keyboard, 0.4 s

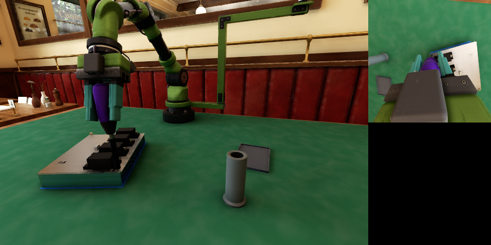R -173 98 366, -4 93 -36, -99 1 13, 41. Camera 283, -1 31 95, 100 4 0

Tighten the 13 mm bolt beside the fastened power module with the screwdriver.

> d5 s2 x40
